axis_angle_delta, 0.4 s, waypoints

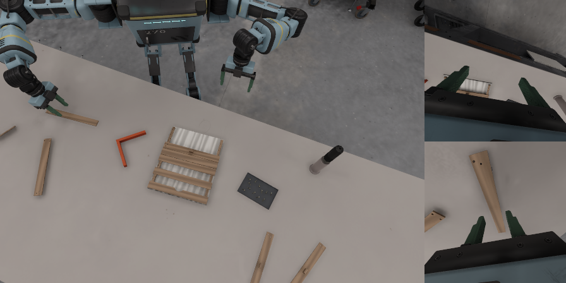R 398 -502 817, 14 32 -94, -91 40 0, 46. L 442 269 927, 19 -8 -98, 42 91 0, 110. Base. Camera 1105 26 1811, -42 10 -90, 15 99 5

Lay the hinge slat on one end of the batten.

right position: -0.5 -0.9 -1.8; rotation: -0.81 0.58 -0.11 0.2
left position: 0.0 -0.1 0.0
base: 0.0 0.0 0.0
